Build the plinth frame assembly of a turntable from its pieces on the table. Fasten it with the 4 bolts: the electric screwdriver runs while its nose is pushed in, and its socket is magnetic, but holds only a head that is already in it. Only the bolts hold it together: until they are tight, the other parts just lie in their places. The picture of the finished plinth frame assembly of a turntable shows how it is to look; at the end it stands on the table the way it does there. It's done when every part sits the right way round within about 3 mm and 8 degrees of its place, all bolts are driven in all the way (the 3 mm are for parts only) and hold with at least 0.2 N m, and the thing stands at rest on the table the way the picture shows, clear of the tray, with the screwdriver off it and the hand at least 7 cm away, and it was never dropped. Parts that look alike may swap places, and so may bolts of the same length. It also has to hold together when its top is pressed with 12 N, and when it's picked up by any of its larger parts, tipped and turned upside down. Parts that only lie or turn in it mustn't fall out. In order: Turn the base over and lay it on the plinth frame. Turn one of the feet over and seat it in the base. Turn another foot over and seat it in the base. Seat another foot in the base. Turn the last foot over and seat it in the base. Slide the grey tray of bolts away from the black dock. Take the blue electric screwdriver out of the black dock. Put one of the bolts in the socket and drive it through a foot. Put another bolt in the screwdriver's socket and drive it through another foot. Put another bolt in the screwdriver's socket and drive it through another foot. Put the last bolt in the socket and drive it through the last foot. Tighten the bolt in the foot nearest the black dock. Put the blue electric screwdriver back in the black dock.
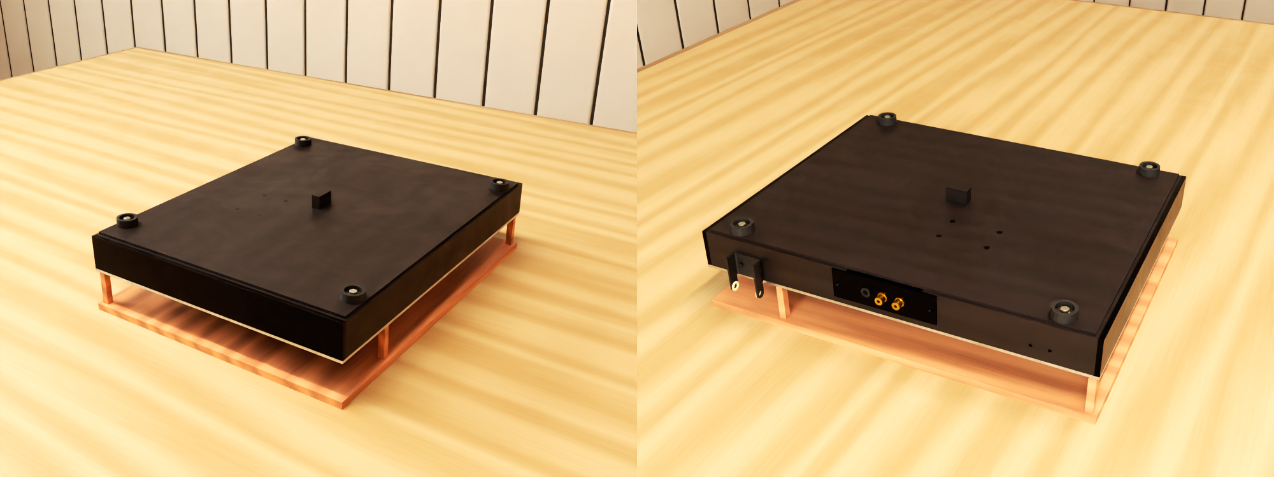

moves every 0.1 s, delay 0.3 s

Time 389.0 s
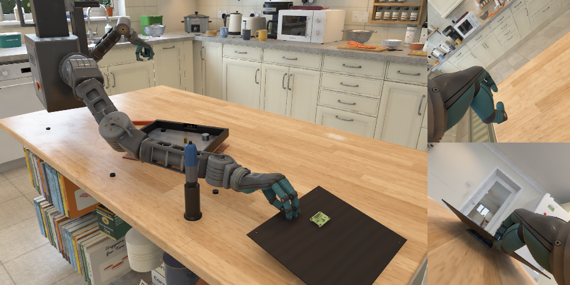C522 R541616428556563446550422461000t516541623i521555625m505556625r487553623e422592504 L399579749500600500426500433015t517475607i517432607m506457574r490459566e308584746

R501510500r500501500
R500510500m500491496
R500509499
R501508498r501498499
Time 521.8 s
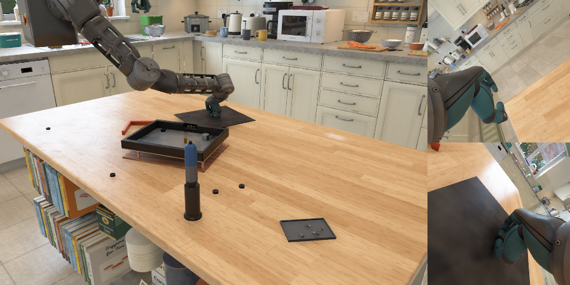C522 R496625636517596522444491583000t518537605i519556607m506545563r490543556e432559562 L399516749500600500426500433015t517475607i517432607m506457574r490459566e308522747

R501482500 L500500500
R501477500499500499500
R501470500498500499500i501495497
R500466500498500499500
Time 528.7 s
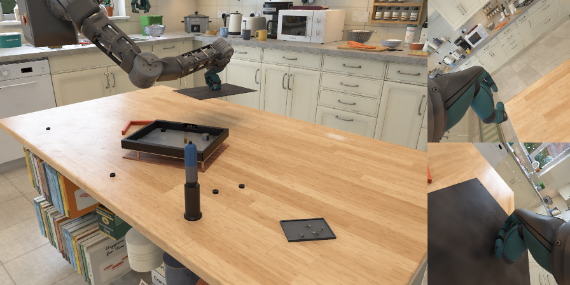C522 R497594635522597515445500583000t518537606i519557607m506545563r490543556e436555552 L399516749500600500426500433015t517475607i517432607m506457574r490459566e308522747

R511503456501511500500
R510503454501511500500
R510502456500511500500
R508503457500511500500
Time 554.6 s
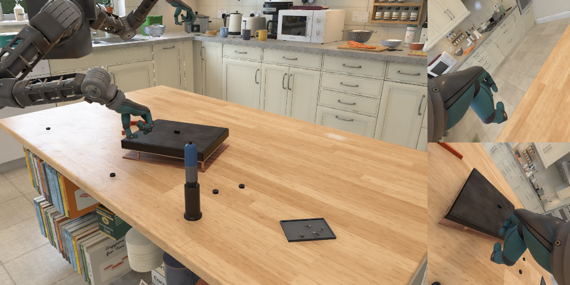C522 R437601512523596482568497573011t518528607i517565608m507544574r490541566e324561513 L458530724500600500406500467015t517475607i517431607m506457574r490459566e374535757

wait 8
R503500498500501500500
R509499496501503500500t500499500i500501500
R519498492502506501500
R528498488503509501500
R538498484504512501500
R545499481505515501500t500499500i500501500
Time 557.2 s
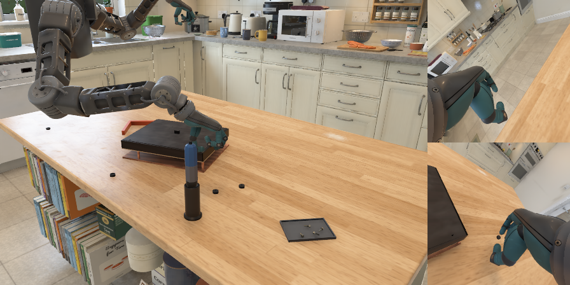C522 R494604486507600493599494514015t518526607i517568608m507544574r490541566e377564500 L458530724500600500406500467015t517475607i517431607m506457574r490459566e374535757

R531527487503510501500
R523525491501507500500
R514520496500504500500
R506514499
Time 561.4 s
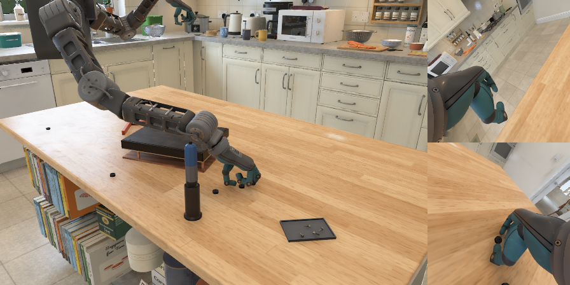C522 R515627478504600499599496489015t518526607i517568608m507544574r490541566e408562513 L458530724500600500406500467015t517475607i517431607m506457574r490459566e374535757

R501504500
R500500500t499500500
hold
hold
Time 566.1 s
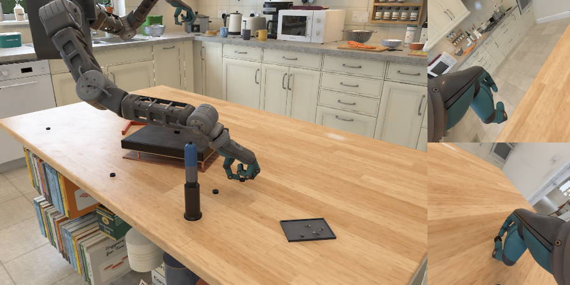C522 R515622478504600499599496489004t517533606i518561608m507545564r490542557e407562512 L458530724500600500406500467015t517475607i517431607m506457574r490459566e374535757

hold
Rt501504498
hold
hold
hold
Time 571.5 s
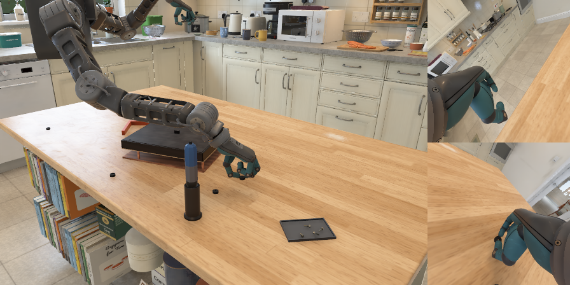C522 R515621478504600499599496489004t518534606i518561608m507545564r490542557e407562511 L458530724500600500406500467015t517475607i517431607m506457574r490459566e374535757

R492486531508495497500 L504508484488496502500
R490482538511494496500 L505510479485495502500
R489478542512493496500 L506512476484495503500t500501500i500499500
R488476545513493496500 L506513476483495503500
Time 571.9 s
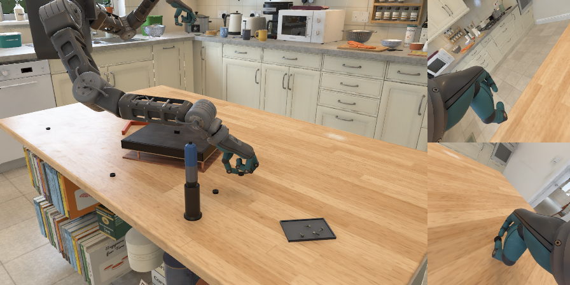C522 R514618483505600504599495491004t518534606i518561608m507545564r490542557e403563511 L459532721499600494406497466015t517475607i517431607m506457574r490459566e374535757

R488477546514492495500 L507514476482494502500e504514492
R488477547514492495500 L506514476482494502500
R487478548514492496500 L505514476482495502500
R487479549514493496500 L505515476482495502500
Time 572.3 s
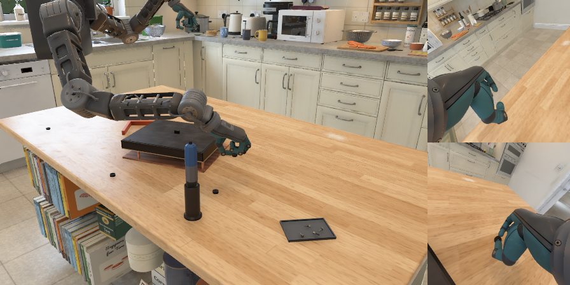C522 R511611498510598517600491498004t518534606i518561608m507545564r490542557e394568510 L461536713497597475409487461016t517475607i517431608m506457574r490459566e377541753

R487481549514493495500 L505516477482494503500
R486483550514492495500 L504516478482494503500
R485484550514492495500 L503515478482495502500t500501500i500499500
R485485550514492495500 L504515477482495502500
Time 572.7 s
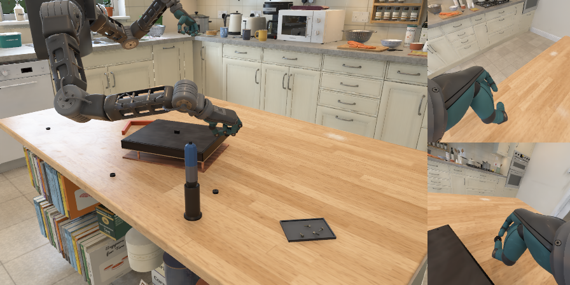C522 R505600521513591539598483507004t518534606i518561608m507545564r490542557e388573513 L463542701497585448413472459017t517476607i517431608m506457574r490459566e378548750

R486486549514492495500 L504515476482494503500
R489485550514492495500 L505514477482494503500
R490484552514492495500 L506514477482495502500
R489484551514492495500 L506513476483495502500
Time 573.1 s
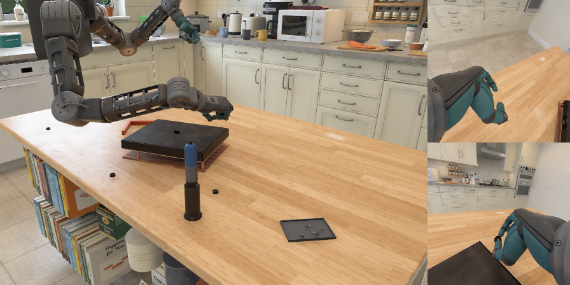C522 R499593542515581557596474513004t518534606i518561608m507545564r490542557e382579519 L465547690499570428417459462018t517476606i517430608m506457574r490459566e376556745

R488486549514492495500 L505513475483494502500
R488487548514492495500 L504514475482494502500
R489488549514492495500 L504516476482494502500
R489489550515492495500 L504516476482494503500
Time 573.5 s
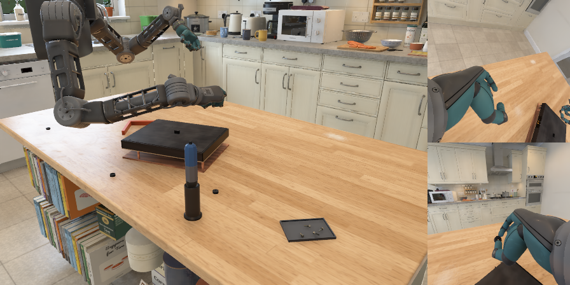C522 R495586563513567573592464518004t518534606i518561608m507545564r490542557e380584527 L467552680503550413422447467018t517476607i517430608m506457574r490459566e374565739

R489489551515492495500 L504516475482495503500
R489487551514492495500e500506523 L504516474483495502500
R489485550513492495500e501503514 L505515473484495502500
R489485550513492495500e503502509 L505511472487496502500
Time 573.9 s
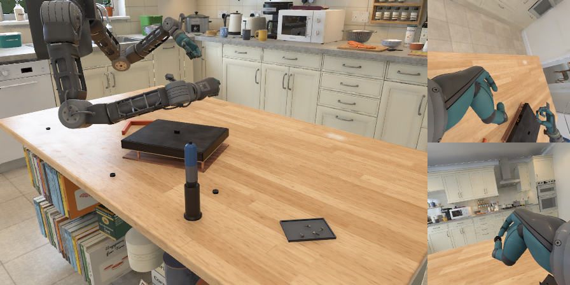C522 R490581584508551586587454519004t518534606i518561608m507545564r490542557e379589538 L469557670509527404426437476018t517476607i517430608m506457574r490459566e369574730

R489486551514492495500e504501509 L505507471491497501500
R488487552514492495500e506500507 L504503474495498501500
R488488551514492495500e509499506 L504501478497499500500
R489488550514493495500e513499508 L503501484
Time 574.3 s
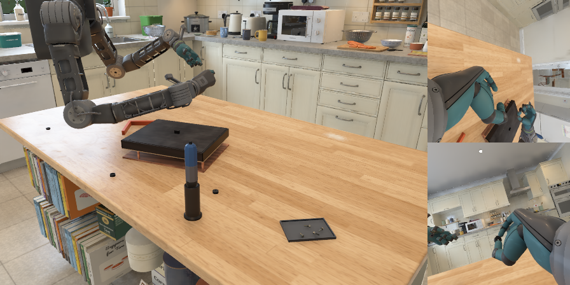C522 R485575602502536593581445519004t518534606i518561608m507545564r490542557e379590545 L471562660514507401429431485018t517476607i517430608m506457574r490459566e366582720

R491487549514493495500e516499512 L502500489
R491488545512494496500e516498512 L501500495
R491490538509495497500e513498511
R493494526506496498500
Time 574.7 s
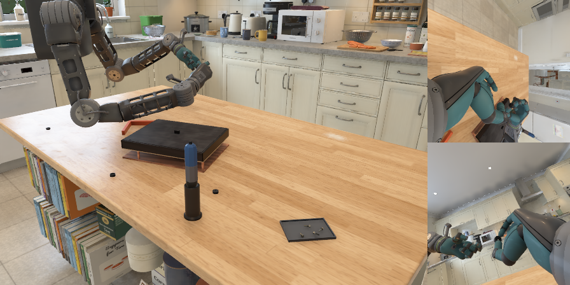C522 R480568626492514599574435516004t518534606i518561608m507545564r490542557e383590548 L473563649516499401430429489018t517476607i517430608m506457574r490459566e367584714

R495496516504498499500
R498498508
hold
hold
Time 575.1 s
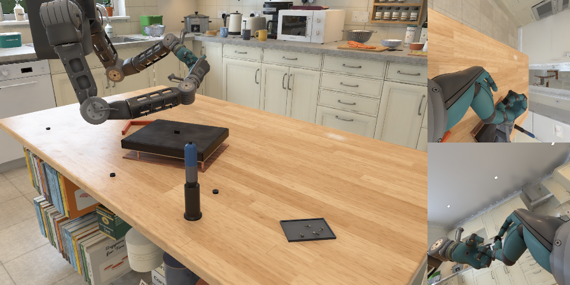C522 R476564642485502599570430512004t518534606i518561608m507545564r490542557e388590553 L473563648516500401430429489018t517476607i517430608m506457574r490459566e367584714

hold
hold
hold
hold
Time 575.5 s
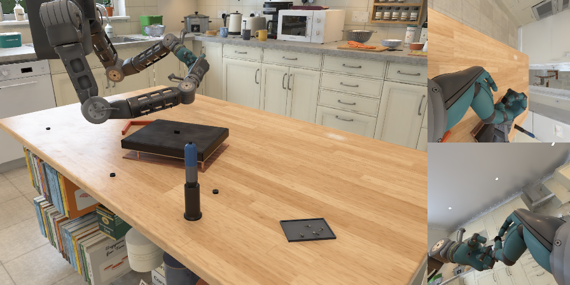C522 R475563644484500599570429511004t518534606i518561608m507545564r490542557e388590555 L473563648516500401430429489018t517476607i517430608m506457574r490459566e367584714

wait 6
L500500499
L500500497
L501499494
L501499491
L502500489
L502501488
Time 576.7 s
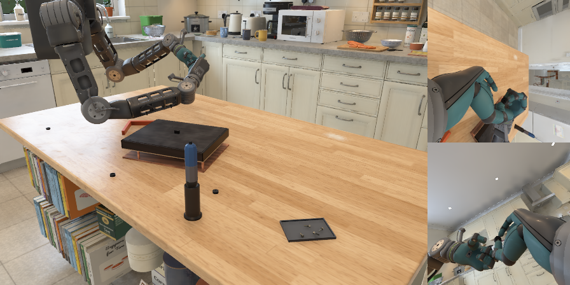C522 R475563644484500599570429511004t518534606i518561608m507545564r490542557e388590555 L473563647516500401430429489018t517476607i517430608m506457574r490459566e367584714

L502500490
L501500492
L501501494
L501501496
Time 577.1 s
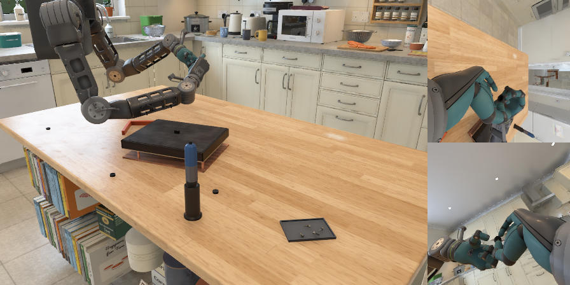C522 R475563644484500599570429511004t518534606i518561608m507545564r490542557e388590555 L474563643516500401430429489018t517476607i517430608m506457574r490459566e369585711

hold
L500500499
L500500500t500495500i500505500
hold
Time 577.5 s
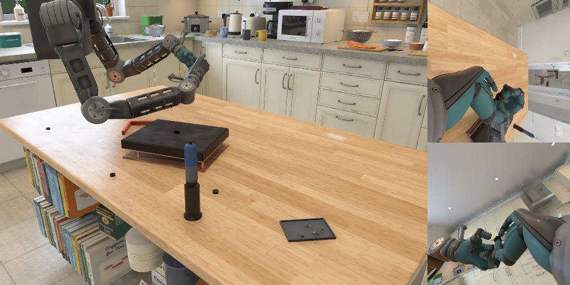C522 R475563644484500599570429511004t518534606i518561608m507545564r490542557e388590555 L475563641516500401430429489018t517476607i517430608m506457574r490459566e370585710

Li500505500
Lt500498500i500502500
Lt500500499
Li501503499m500500499r500500499
Lt500499499i501504499m500500497r500500497
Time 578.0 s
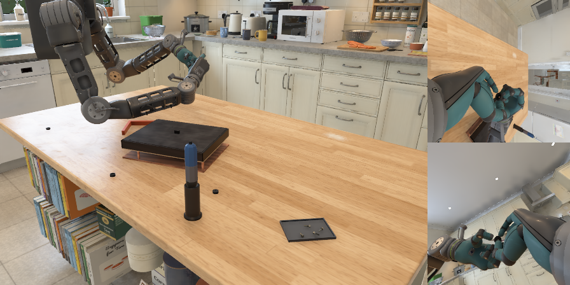C522 R475563644484500599570429511004t518534606i518561608m507545564r490542557e388590555 L475563641516500401430429489011t517472607i517435608m506457574r490459566e370585710

Li501504499m500500497
Lt500497499i500504499m500500497r500500497
Lm500500497r500500497
Lt500497500i500503500m500500497
Li500503500m500500497r500500497
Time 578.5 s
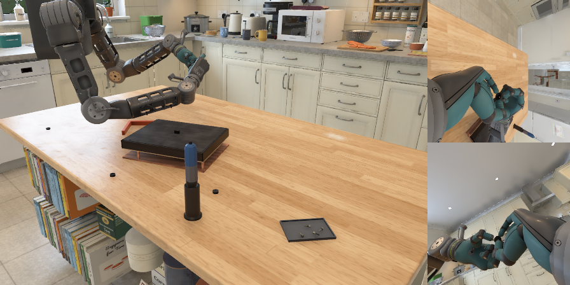C522 R475563644484500599570429511004t518534606i518561608m507545564r490542557e388590555 L475563641516500401430429489008t517471605i518438607m506457572r490459564e370585710

Lt501498500m500500497
Lt501497499i501504498m500500497r500499497
Li501505498m500499498
Lm500499498r499499499
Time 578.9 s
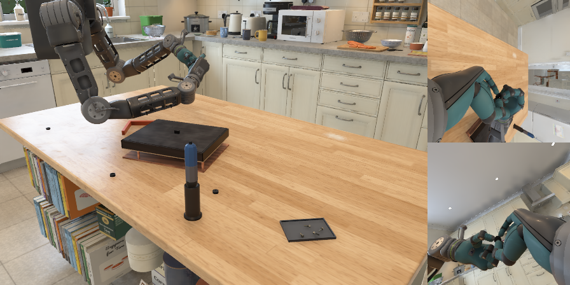C522 R475563644484500599570429511004t518534606i518561608m507545564r490542557e388590555 L475563641516500401430429489004t517468605i518440607m506457569r490459561e370585710

Lr499499499
Lt500498499
hold
hold
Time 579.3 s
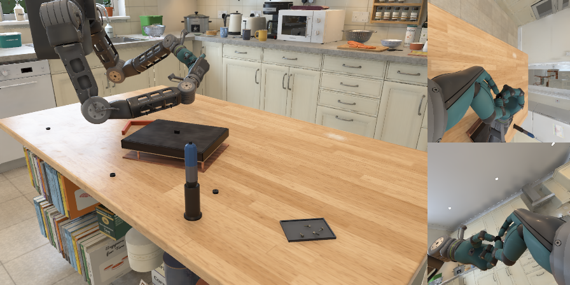C522 R475563643484500599570429511004t518534606i518561608m507545564r490542557e388590555 L475563641516500401430429489004t518467606i518440608m506456565r490458558e370585710

hold
hold
hold
hold
hold
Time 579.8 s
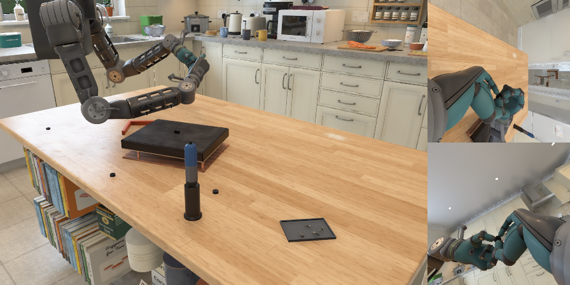C522 R475563643484500599570429511004t518534606i518561608m507545564r490542557e388590555 L475563641516500401430429489004t518467606i518440608m506456564r489457557e370585710

Rt500502499i500498499
Rt500500501i500499500
Rt500498500i500502500
Rt500495501i500505500
Rt500494500i499507500m500499502r500499502
Rt500494501m500499505r500499505
Rt499497500i499502500m500499507r500498506
Rm500500506r500499505
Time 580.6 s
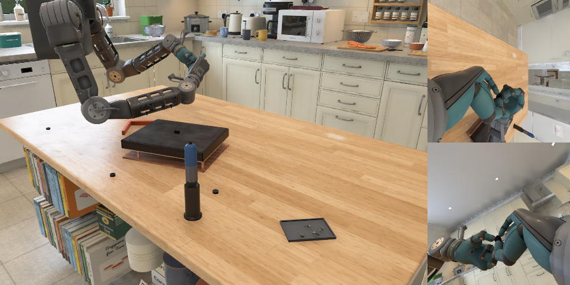C522 R475563644484500599570429511007t518532606i518563608m507545564r490542557e388590555 L475563641516500401430429489004t518467606i518440608m506456564r489457557e370585710

Rm500500504r500499504
Rm500500503
R500500499t500499500i500501500
R500500498
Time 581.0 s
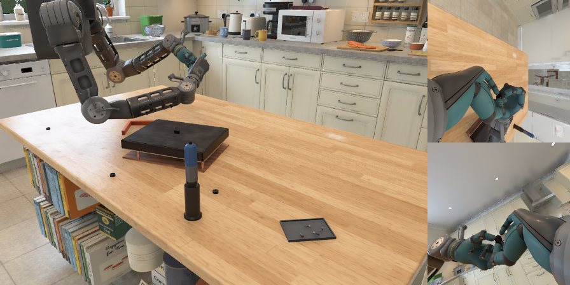C522 R475563644484500599570429511014t517527607i517568608m507543570r490541563e388590555 L475563641516500401430429489004t518467606i518440608m506456564r489457557e370585710

R500500494t500498500i500502500
R501500489i500501500
R503500481
R506499474e503498484
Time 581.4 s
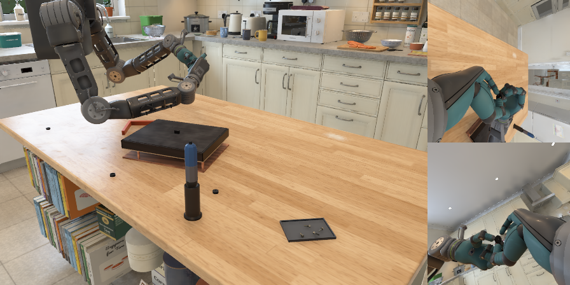C522 R475563643484500599570429511015t517526607i517568608m507543574r490540566e388590555 L475563641516500401430429489004t518467606i518440608m506456564r489457557e370585710

R507499470
R507498468
R505499473
R504500481
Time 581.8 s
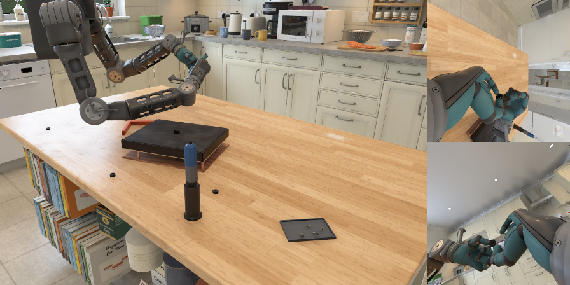C522 R477563635484500599570429511017t517524607i517569608m507543574r490540566e388589551 L475563641516500401430429489004t518467606i518440608m506456564r489457557e370585710

R502500489
hold
hold
hold
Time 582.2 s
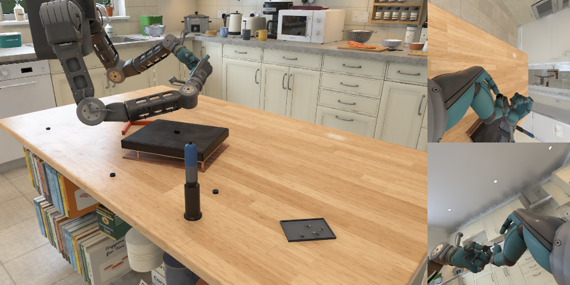C522 R479563625484500599570429511017t517524607i517569608m507543574r490540566e388589546 L475563641516500401430429489004t518467606i518440608m506456564r489457557e370585710

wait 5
Lt499498498
hold
hold
hold
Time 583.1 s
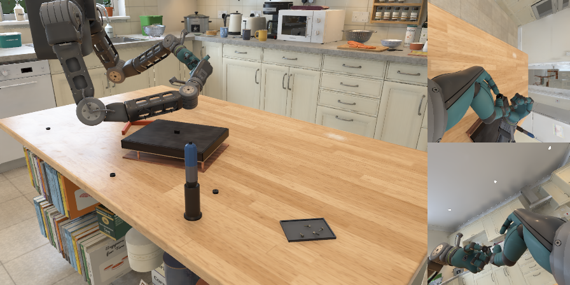C522 R479562624484500599570429511017t517524607i517569608m507543574r490540566e388588545 L475563641516500401430429489004t518467606i518440608m506456564r489457557e370585710

hold
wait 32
R500498500 L500501499501501499500
R499495500 L499502497501502498500t500498499
R499492497498500500500 L498503494503505496500
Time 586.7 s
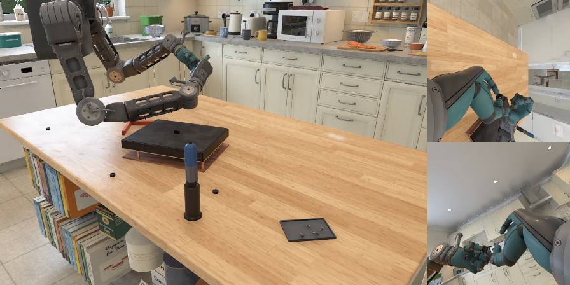C522 R479562624484500599570429511017t517524607i517569608m507543574r490540566e388588545 L475563641516500401430429489004t517467606i518440608m506456564r489457557e370585710

R499490494496501501500 L497505491504507493500
R500491490494503502500 L496506488505510490500
R499494486491505503500 L494508486506512488500
R498500481487506504500 L493508485507513487500
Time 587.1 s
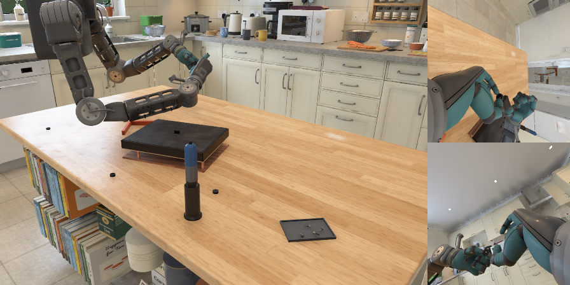C522 R479560624484502599570430512017t517524607i517569608m507543574r490540566e388588544 L474564639512502401427433490004t517467606i518440608m506456564r489457557e370585710

R499504477485507505500e494481452 L494509484507514487500
R499506476484508505500 L494508484507514487500
R498506477483508505500 L494508485507514487500
R497506477483508506500 L494508486507514487500
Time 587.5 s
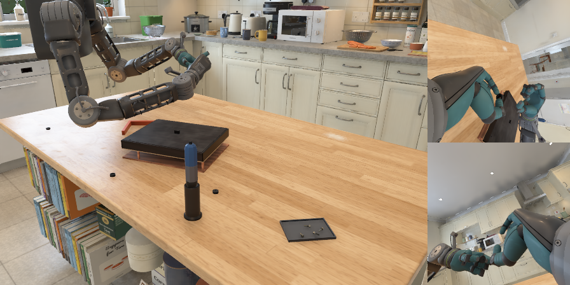C522 R478559617491516598574435517017t517524607i517569608m507543574r490540566e386585533 L471568634496510401415447498004t517467607i518440608m506456564r489457557e372584711

R497506476483508506500 L495508485507513487500
R498505476483508505500 L495509483507513487500
R499506477483508505500 L493509483507514487500
R499505480485507505500 L493508486507513488500
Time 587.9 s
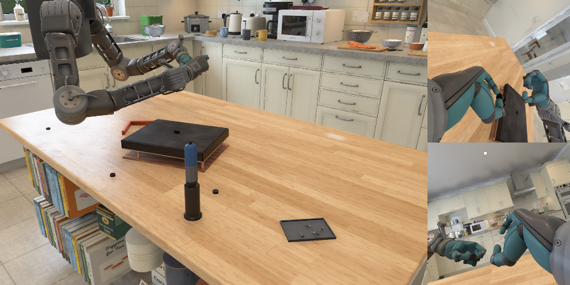C522 R478563608500538593581446522017t517524607i517569608m507543574r490540566e385573512 L468571628479522405408463511004t517467607i518440608m506456564r489457557e375582711

R499505482487506504500 L494506488506511489500
R498504484489506504500 L494505490505509491500
R497505483488506504500 L493505488505510491500
R498506480486507505500 L493506485506512489500
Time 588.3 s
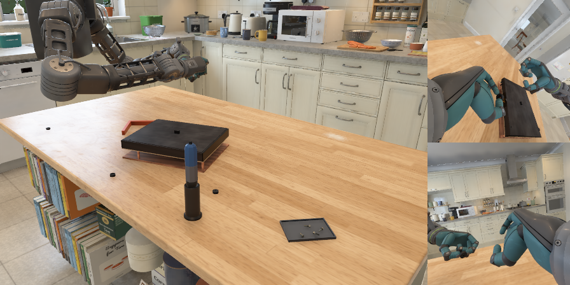C522 R478566598506558582587457524017t517524607i517569608m507543574r490540566e388548492 L465575621468536412406478525004t517467607i518440608m506456564r489457557e380581710

R499507478484508506500 L493506483507513487500
R499506478483508506500 L493506484507513487500
R499506478483508505500 L492506484507514487500
R499506478483508505500 L493507485507514487500
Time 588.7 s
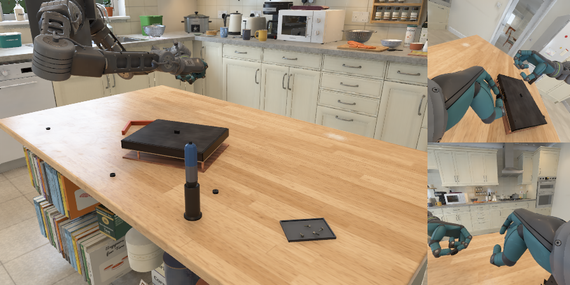C522 R477569590509572569591467523017t517524607i517569608m507543574r490540566e389533486 L462578616461548421408489539004t517467607i518440608m506456564r489457557e383580709

R499506478483508505500 L493507484507513487500
R500507478483508506500 L492507483507513487500
R500508478483508506500 L491508483508514487500t501497498
R500509478483508506500 L491509484508514486500
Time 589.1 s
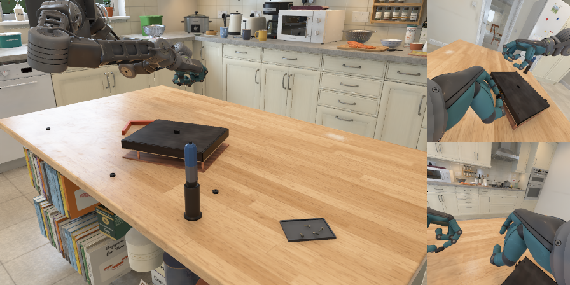C522 R476572581509587549596479519017t517524607i517569608m507543574r490540566e388528485 L459582610457563435417501555004t517467607i518440608m506456564r489457557e388578707

R499509478483508505500 L491509483507513486500t500497498
R499509479483508505500 L490508482507513487500
R498508481484508505500 L490508481507514488500
R500507482486507505500 L491507482507514487500
